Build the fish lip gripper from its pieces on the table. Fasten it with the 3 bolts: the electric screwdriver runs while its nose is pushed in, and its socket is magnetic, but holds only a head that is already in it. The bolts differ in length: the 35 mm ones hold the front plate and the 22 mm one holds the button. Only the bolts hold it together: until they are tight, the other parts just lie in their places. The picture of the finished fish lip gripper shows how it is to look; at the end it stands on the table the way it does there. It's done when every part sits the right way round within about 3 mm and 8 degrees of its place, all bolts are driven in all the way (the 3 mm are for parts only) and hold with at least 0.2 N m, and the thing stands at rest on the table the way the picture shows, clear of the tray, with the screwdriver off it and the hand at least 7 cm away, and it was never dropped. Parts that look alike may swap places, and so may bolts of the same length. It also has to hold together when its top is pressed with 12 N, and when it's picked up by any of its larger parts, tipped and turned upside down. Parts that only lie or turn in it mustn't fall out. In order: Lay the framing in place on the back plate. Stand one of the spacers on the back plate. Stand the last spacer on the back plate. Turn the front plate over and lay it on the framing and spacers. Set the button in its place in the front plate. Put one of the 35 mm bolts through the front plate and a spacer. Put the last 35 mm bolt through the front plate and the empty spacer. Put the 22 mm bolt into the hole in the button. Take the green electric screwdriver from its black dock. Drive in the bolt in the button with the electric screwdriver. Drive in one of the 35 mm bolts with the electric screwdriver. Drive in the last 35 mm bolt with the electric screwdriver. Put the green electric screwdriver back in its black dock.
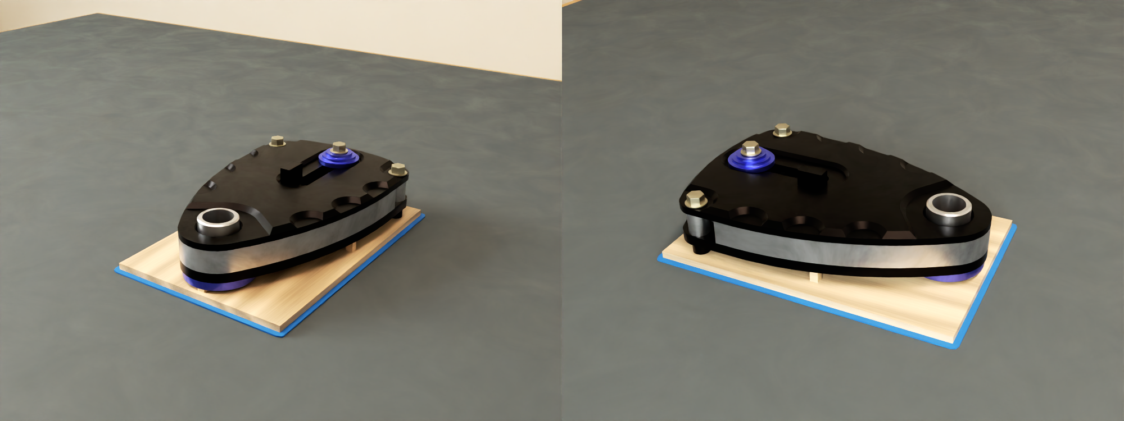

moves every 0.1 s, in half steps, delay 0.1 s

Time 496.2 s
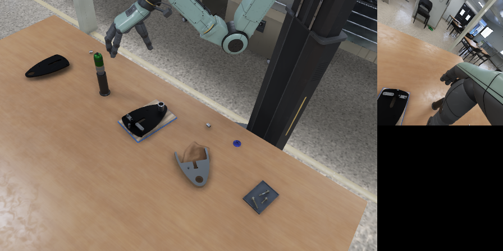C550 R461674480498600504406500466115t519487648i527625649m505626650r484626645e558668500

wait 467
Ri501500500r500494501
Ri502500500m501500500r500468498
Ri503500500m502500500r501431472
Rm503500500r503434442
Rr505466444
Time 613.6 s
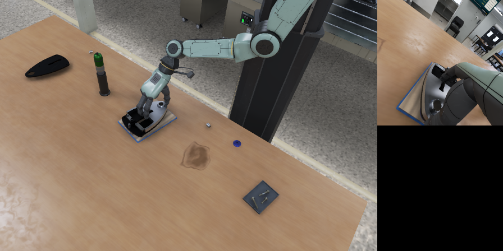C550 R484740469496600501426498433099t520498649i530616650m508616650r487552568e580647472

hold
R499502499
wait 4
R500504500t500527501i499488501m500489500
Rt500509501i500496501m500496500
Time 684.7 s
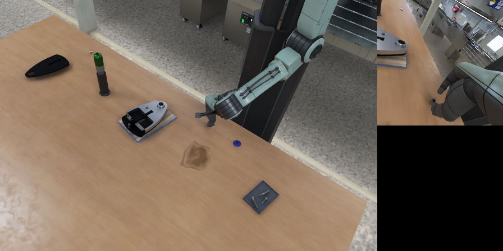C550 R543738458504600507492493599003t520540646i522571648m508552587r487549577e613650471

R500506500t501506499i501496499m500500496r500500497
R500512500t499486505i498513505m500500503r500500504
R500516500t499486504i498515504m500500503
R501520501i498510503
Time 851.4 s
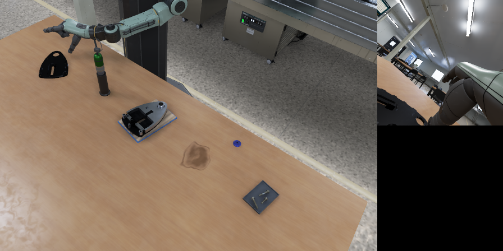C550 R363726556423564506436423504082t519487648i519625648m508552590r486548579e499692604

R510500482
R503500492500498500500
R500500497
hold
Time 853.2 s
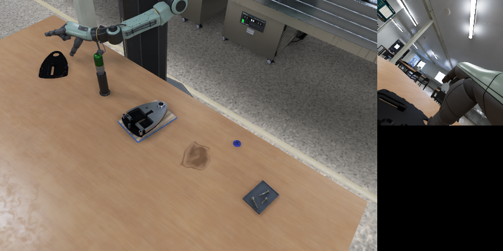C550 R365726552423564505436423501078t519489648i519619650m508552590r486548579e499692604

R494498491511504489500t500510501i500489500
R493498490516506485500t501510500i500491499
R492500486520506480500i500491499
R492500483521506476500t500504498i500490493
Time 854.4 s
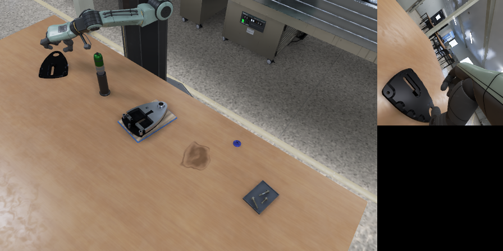C550 R362730545465588532408473472024t522523630i523581631m508552590r486548579e480694591

R492506491512478472500t501509498
R493506493509476475500t500507500i500499500
R494506494507476476500t500499500i501495499m500500499
R494504494507474479500t501503498i502490497m500500496r500500497
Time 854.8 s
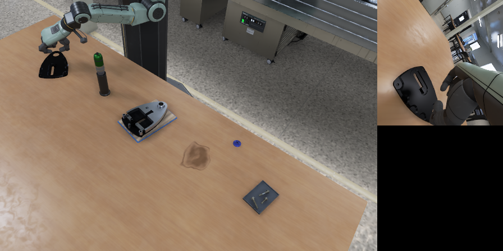C550 R361732543477591533411495454015t522531629i523579630m508552589r486548579e472694586

R493506493506472480500t501509496i502487494r500500496
R494508491504472479500t500501500i499505501m500500502r500500501
R494508491502470479500t499498502m500500503
R494506494500468480500
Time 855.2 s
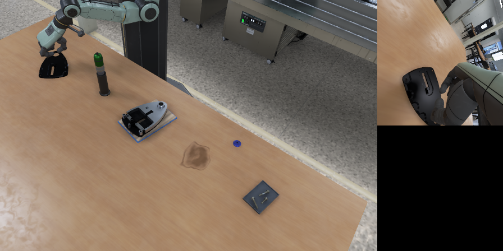C550 R360734540484593532424510435012t522534628i524577629m508552589r486548579e464692584

R496508496500468483500t500499501m500500501
R496506493500470483500
R496508493499470484500
R496508496496468484500
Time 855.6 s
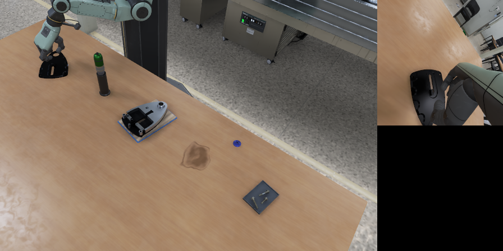C550 R360736538489595529444518419014t522533629i523580630m508552590r486548579e456690582

R497508497493466484500
R496508496492466486500
R494510497492466486500
R494508497490468484500
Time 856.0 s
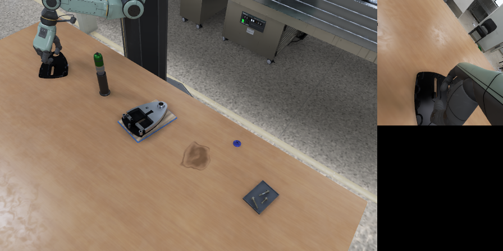C550 R359738537493597521470518406014t522533629i523580630m508552590r486548579e447687581

R496508496489470483500
R497508497489472483500
R496508499486474483500
R493508499485474481500
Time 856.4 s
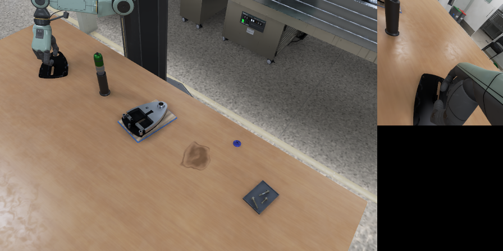C550 R359740535501599512493512401014t522533629i523580630m508552590r486548579e437683581

R493510496485474481500
R494514497486476483500
R496516499489482486500
R499516499492488491500
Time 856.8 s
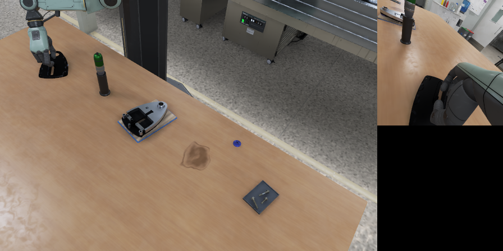C550 R359743533513599502512501401014t522533629i523580630m508552590r486548579e424675580

R500514500496494496500
R501512501499498499500
R500508500
R500504500
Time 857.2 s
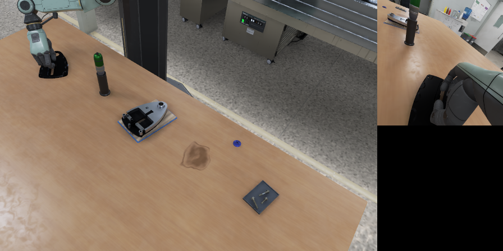C550 R359745533515599501515498401014t522533629i523580630m508552590r486548579e421673580

hold
hold
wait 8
R500502500
R500504500
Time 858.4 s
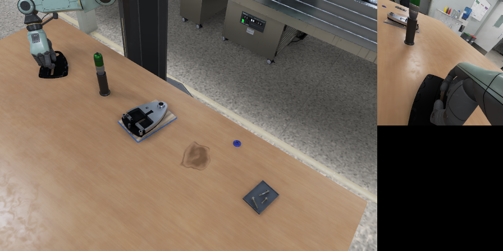C550 R359746533515599501515498401014t522533629i523580630m508552590r486548579e421673580

R500508500
R501510501
R501510501
R500510500
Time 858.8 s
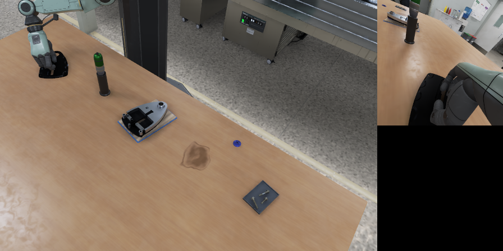C550 R359748533515599501515498401014t522533629i523580630m508552590r486548579e421673580

R500508500
R500504500
hold
Rt499504500i500497500
Rt500505500i501496500
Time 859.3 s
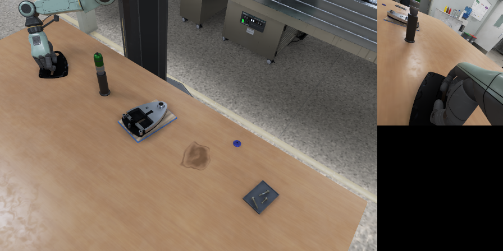C550 R359749533515599501515498401013t522534628i523579630m508552590r486548579e421672580

Ri501495500
Ri500496500
Ri500496500
Rt499501500i500496500
R500502500t500502500i500501500
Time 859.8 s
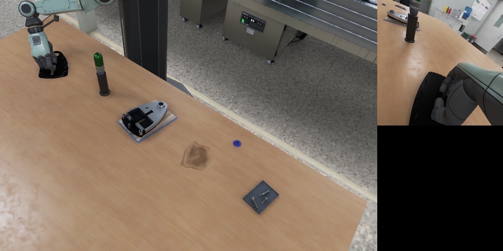C550 R359749533515599501515498401005t522539628i524573631m508552590r486548579e421672580

Rt500503500
Rt500499500i500498499
Rt500501499i501495499m500500498r500500499
Rt500504498i501492497m500499496r500500496
Rt500506498
Ri501493497m500500496r500500496
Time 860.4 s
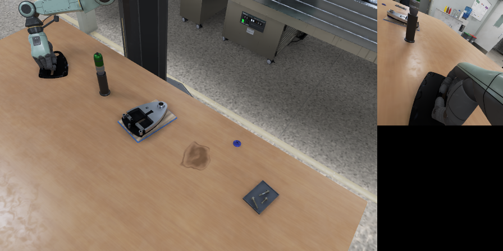C550 R359749533515599501515498401003t522540628i524572630m508551586r486548576e420672580

Rt501511496i502488495m500500496r500500497
Rt502517492i503483491m500500496r500500497
Rt502517491i504482490m500500496r500501497
Rt502518491i504481490m500500496r500501497
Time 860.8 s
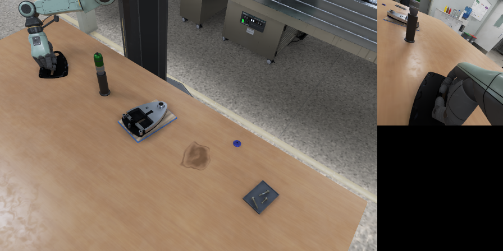C550 R359749533515599501515498401002t522540628i524572630m508552581r486549572e420672580

Rm500500496r500501497
Rm500501497r500501497
Ri504481489r500501498
Rm500502499r500502498
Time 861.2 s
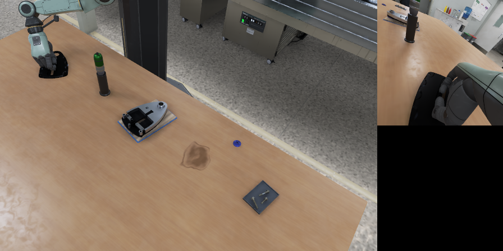C550 R359749533515599501515498401003t522540628i524572631m508553577r486551568e420672580

hold
Rm500501499
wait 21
Rt503518491
hold
hold
hold
R501498501
R501492501
R503482500
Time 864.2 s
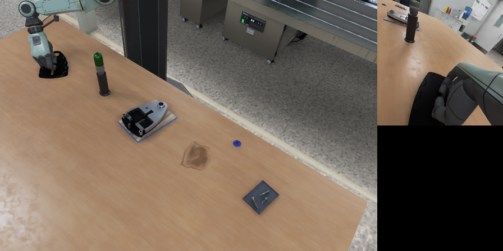C550 R359748533515599501515499401004t523540629i524571631m508554576r486552567e421673580

R506470500500502503500t502519490
R517466503501504504500
R530470505503508509500
R538476505504510510500
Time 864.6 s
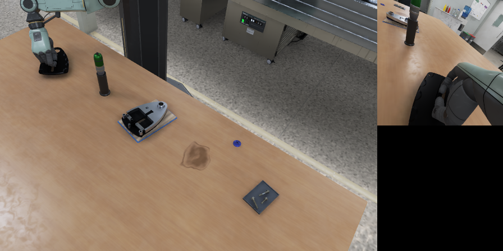C550 R363742534511599502512500401003t522540629i524572631m508554576r486552567e429679582

R547482505504512510500i504481488
R552486508506514511500
R558490508506516511500
R565488506506516511500
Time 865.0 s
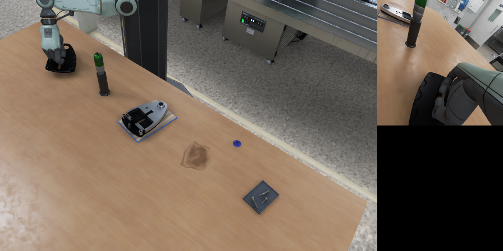C550 R373739536502600505500505400003t522540629i524571631m508554576r486552567e448688585

R573486506507518513500
R578484505508522511500
R582486501507522507500
R585486495506522503500
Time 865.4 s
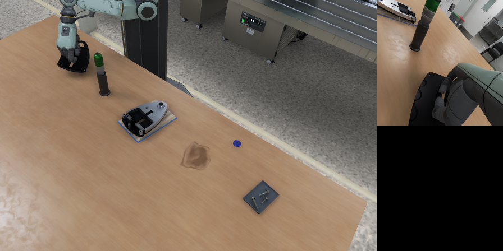C550 R390736537495599511484510402003t522540629i524571631m508554576r486552567e470693589

R589486491506524500500
R591486487506522500500
R588486484506520500500
R582486481503518500500
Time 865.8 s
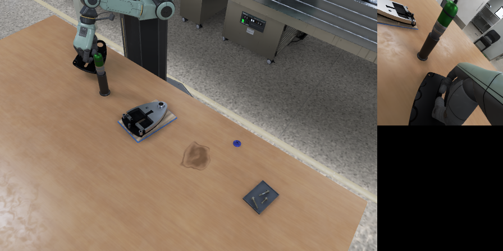C550 R409734535496599517467514407003t522540629i524571631m508554576r486552567e488694596

R584486477501514499500
R584486471500512500500
R581488465499510499500
R578490463497508500500
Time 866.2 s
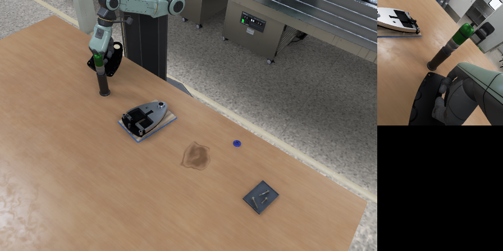C550 R425731530497598518458515410003t522540629i524571631m508554576r486552567e496693603

R573490460496508501500
R568488455494506500500
R567488448492506500500
R564488443489506500500t503518490
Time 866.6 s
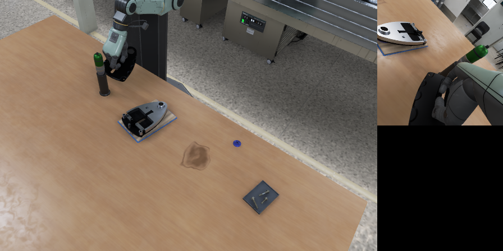C550 R443729519496599515452511413003t522540629i524571631m508554576r486552567e494692613

R561490440489506500500
R557490435487506498500
R556488428484508498500
R553490426484510498500
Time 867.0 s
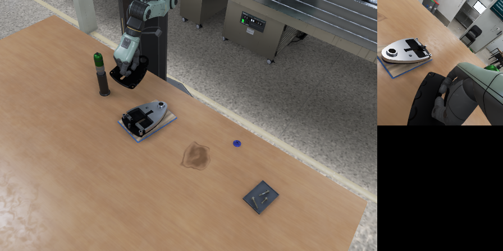C550 R456727505496600506447503415003t523540629i524571631m508554576r486552567e487692612

R550492426484510498500
R545492425483512497500
R538492421483514497500
R536494417483514497500
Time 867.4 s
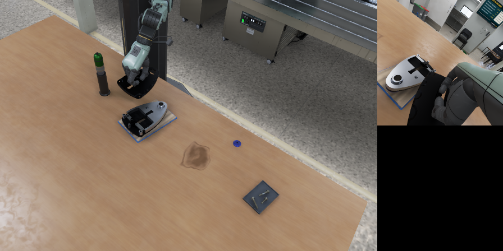C550 R466726487497600494439494421003t523540629i524571631m508554576r486552567e483694602

R532494415484514496500
R526496418484516496500
R521498421486516497500
R519502425487514498500
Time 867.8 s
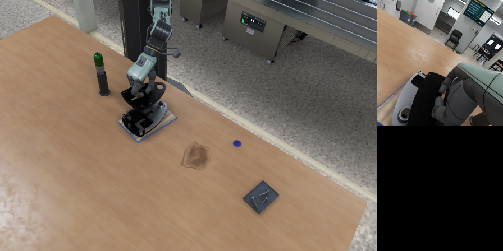C550 R472725468498599484430487430003t523540629i524571631m508554576r486552567e483694588

R513506442490510498500
R507510462493508499500
R503510483496504499500
R501508496
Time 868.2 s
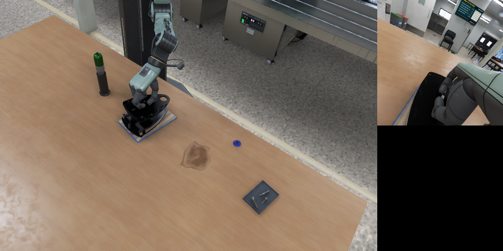C550 R474728458498598479425484435003t523540629i524571631m508554576r486552567e484693580

R500504500
R499500501
hold
hold
hold
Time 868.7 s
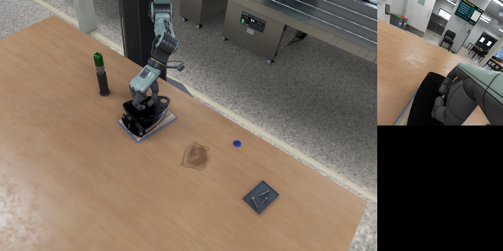C550 R474729458498598479426484435003t523540629i524571631m508554576r486552567e484694580

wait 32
Rt501519490
hold
hold
hold
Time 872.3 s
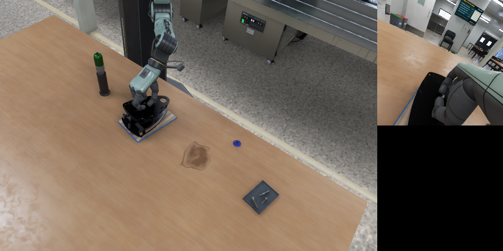C550 R474729458498598479426484435003t522540629i524571631m508554576r486552567e484694580

Rt503518490
hold
hold
hold
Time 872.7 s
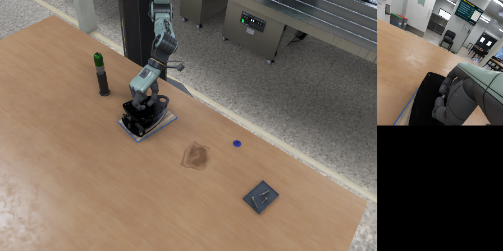C550 R474729458498598479426484435003t523540629i524571631m508554576r486552567e484694580

hold
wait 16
R501496501499500501500
R504494504494500506500
R507492507490500510500
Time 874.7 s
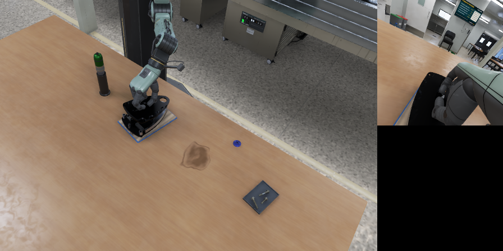C550 R474728459496597477426482435003t523540629i524571631m508554576r486552567e484694582

R508488509484500515500
R511486509480500520500
R513486510481500521500
R510490510484500518500
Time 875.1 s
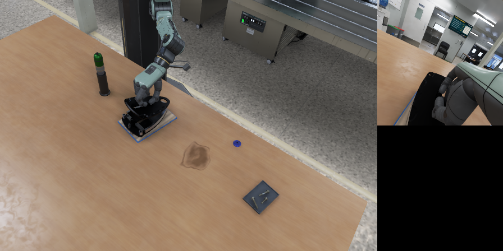C550 R476725460483592465430463439003t523540629i524571631m508554576r486552567e484694588

R506496506487500513500
R503502503491500508500
R501506501
R500504500
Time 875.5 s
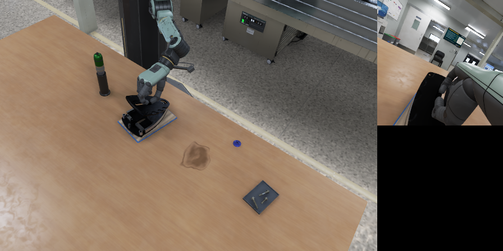C550 R476725460476588459432455442003t523540629i524571631m508554576r486552567e483694590

hold
hold
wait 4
R499500499
R496500496
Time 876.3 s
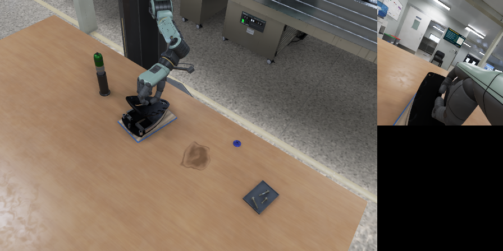C550 R476726460477588459432455442003t523540629i524571631m508554576r486552567e483694590

R492500494501500499500
R490500493
R489502491501500496500
R490504490503500494500
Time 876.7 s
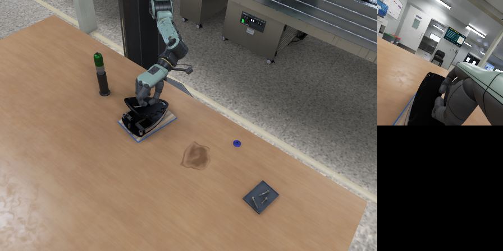C550 R474726459478589460432456441003t523540629i524571631m508554576r486552567e483694589

R490508490507500490500
R490512490511500486500
R490514493513498485500
R492514494513498485500
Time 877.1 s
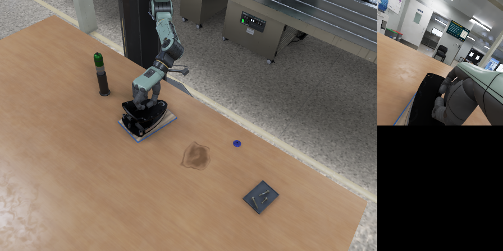C550 R473730457486593466429467438003t523540629i524571631m508554576r486552567e484694585

R492514494511500486500
R493514496510500487500
R494510497507500493500
R499506499504500496500
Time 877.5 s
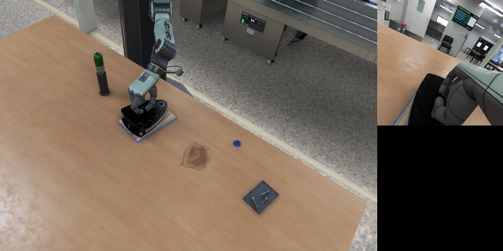C550 R472734456496597474426480436004t523540629i524571631m508554576r486552567e484694581

R499504499
R500504500
R500504500501500499500
R500504500503500497500
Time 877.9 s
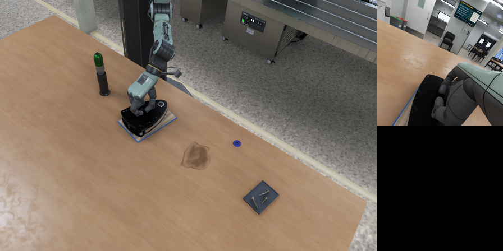C550 R472735456498597476426482435004t523540629i524571631m508554576r486552567e484694581

R499506499504500496500
R497506500507500493500
R497504500507500490500
R499504499506500492500
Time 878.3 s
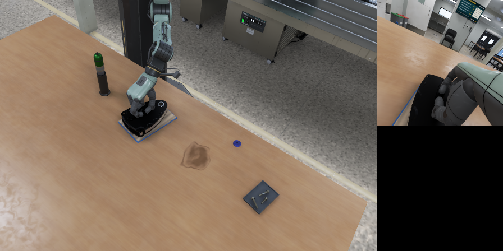C550 R472737456502598480425488435004t523540629i524571631m508554576r486552567e483693579

R500500500504500496500
hold
hold
hold
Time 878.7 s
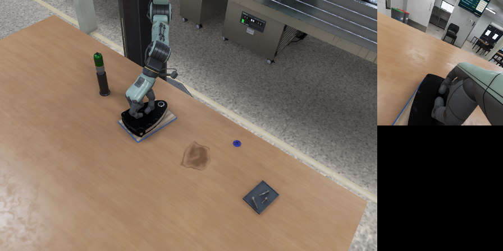C550 R472738456505598482425492435004t523540629i524571631m508554576r486552567e483693578

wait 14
Rt501519490
hold
hold
hold
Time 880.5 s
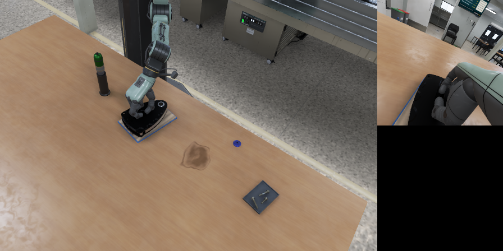C550 R472738456505598482425492435003t523540629i524571631m508554576r486552567e483693578

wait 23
R501498501499500499500
R500500503496500499500
R500500503494502500500
R500500500494502500500
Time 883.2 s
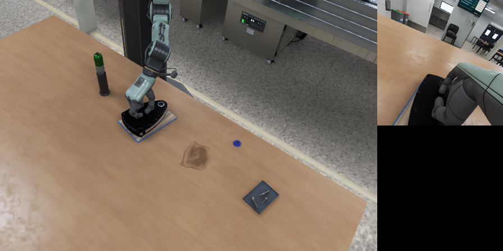C550 R472738456506598480424491435003t523540629i524571631m508554576r486552567e483693579

R501498499t502519489
hold
hold
R501498501
R500498503
